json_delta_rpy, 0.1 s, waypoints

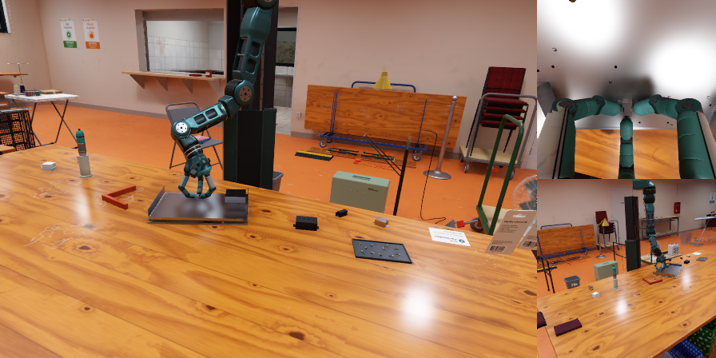R 245 -221 15, 0 0 -100, -60 -80 0, 21, tips 0 -19 136, 18 10 136, -15 9 136. Base. Camera 1385 -190 494, -92 18 -34, 18 98 5

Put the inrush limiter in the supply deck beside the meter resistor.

{"arm": {"position": {"x": -1.3, "y": -0.8, "z": 2.0}, "rotation": {"roll": 0.0, "pitch": -0.2, "yaw": -0.5}, "grip": 0.17, "thumb": {"thumb_x": 0.0, "thumb_y": -1.8, "thumb_z": 0.0}, "index": {"index_x": 0.8, "index_y": 0.9, "index_z": 0.0}, "middle": {"middle_x": -2.9, "middle_y": 1.5, "middle_z": 0.2}}, "base": {"forward": -0.3, "left": 0.0, "turn_left": 0.0}}
